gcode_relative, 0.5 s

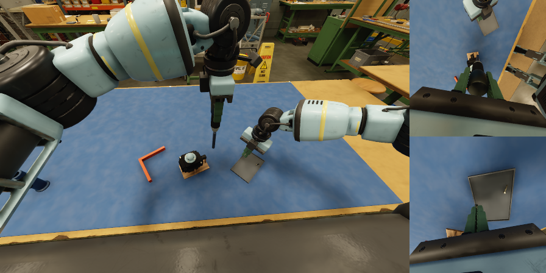R 502 -217 813, -3 21 -98, -70 -70 -13, 2. L 476 -61 1085, 0 -1 -100, -100 0 0, 35. Base. Head -4 50. Camera 175 -6 1342, 64 -5 -77, -7 -100 0

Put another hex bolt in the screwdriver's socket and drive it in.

T1 G91 G1 X-5.2 Y27.2 Z16.8 A13.7 B-12.9 C28.8 S0.0
T2 G91 G1 X-0.1 Y-0.3 Z-2.9 A0.0 B0.0 C0.0 S0.0
